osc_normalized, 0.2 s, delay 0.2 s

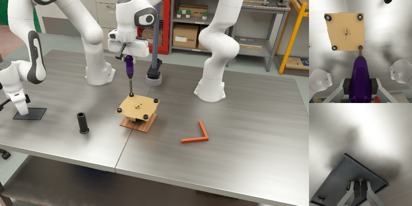R 480 -618 776, 0 0 -100, -64 -77 0, 3. L 306 -50 1069, 0 0 -100, -14 -99 0, 34. Camera 1357 330 1653, -77 -19 -61, -24 97 1

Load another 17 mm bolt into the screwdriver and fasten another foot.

[0.000, 0.000, 0.000, 0.000, 0.000, 0.000, 1.00, 0.000, 0.000, -0.003, 0.000, 0.000, 0.000, 1.00]
